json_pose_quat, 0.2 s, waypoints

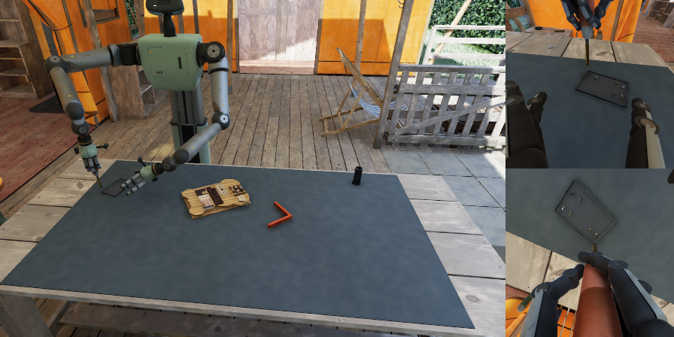R 479 -342 155, -9 -3 -100, 89 44 -9, 26, tips 0 -15 143, 23 -8 143, 0 29 148, -23 -2 145. L 470 -166 89, 0 -91 -42, -100 0 0, 126, tips 0 76 145, 23 -102 130, 0 -74 147, -23 -102 129. Base. Camera 1808 555 987, -85 -6 -52, -7 100 0
{"right": {"position": [0.479, -0.342, 0.155], "rotation": [0.032, -0.526, -0.849, 0.035], "gripper": 0.026, "thumb": [0.000, -0.015, 0.143], "index": [0.023, -0.008, 0.143], "middle": [0.000, 0.029, 0.148], "ring": [-0.023, -0.002, 0.145]}, "left": {"position": [0.470, -0.166, 0.089], "rotation": [0.380, 0.594, -0.598, 0.381], "gripper": 0.126, "thumb": [0.000, 0.076, 0.145], "index": [0.023, -0.102, 0.130], "middle": [0.000, -0.074, 0.147], "ring": [-0.023, -0.102, 0.129]}, "base": [0.000, 0.000, 0.000]}

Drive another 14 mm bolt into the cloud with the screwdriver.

{"right": {"position": [0.472, -0.343, 0.151], "rotation": [0.017, -0.527, -0.849, -0.002], "gripper": 0.011, "thumb": [0.000, 0.012, 0.127], "index": [0.023, -0.009, 0.143], "middle": [0.000, -0.002, 0.135], "ring": [-0.023, -0.005, 0.144]}, "left": {"position": [0.470, -0.165, 0.088], "rotation": [0.381, 0.594, -0.597, 0.380], "index": [0.023, -0.103, 0.128]}}
